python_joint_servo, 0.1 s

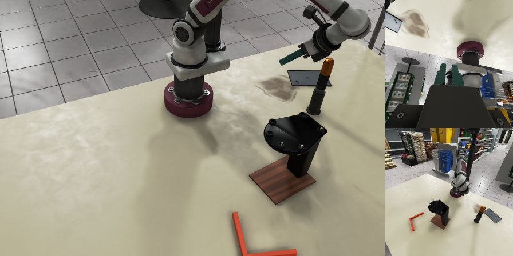R joints -33 31 84 -36 133 -31, 219 203 259, -64 -16 -75, 25 -97 0, 12. Camera 937 -445 871, -65 32 -69, 42 91 2
arm.servo_j([-0.575, 0.545, 1.458, -0.634, 2.317, -0.546])
arm.gripper.move(0.012)

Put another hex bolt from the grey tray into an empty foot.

arm.servo_j([-0.714, 0.535, 1.479, -0.639, 2.195, -0.572])
